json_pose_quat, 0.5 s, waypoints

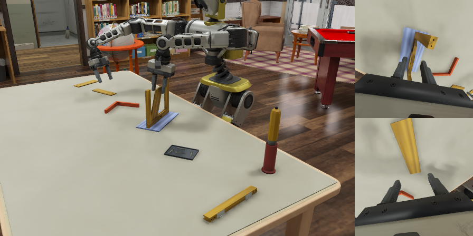R 432 -457 86, -9 41 -91, -98 -21 0, 71. L 490 89 168, 7 -13 -99, 41 -90 15, 36. Base. Camera 1366 1156 613, -63 -68 -39, -73 68 0
{"right": {"position": [0.432, -0.457, 0.086], "rotation": [0.135, -0.761, 0.613, 0.165], "gripper": 0.071}, "left": {"position": [0.490, 0.089, 0.168], "rotation": [0.072, 0.975, 0.211, 0.022], "gripper": 0.036}, "base": [0.000, 0.000, 0.000]}

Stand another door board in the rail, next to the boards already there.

{"right": {"position": [0.420, -0.539, 0.083], "rotation": [0.131, -0.585, 0.794, 0.103], "gripper": 0.075}, "left": {"position": [0.487, 0.094, 0.209]}}
